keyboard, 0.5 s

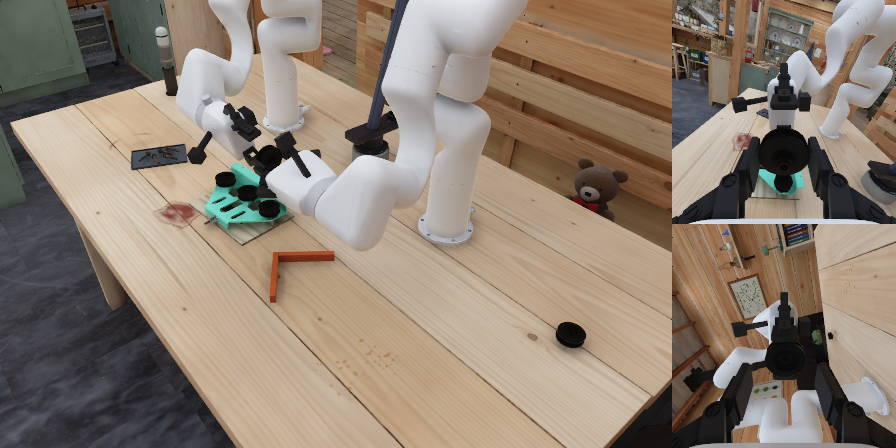R -157 559 953, 63 0 -78, 20 97 17, 66. L -117 560 903, -62 0 78, 76 -26 60, 49. Camera 810, 0 62 79, 100 0 0

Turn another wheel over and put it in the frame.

R> d8 s10 L> x19
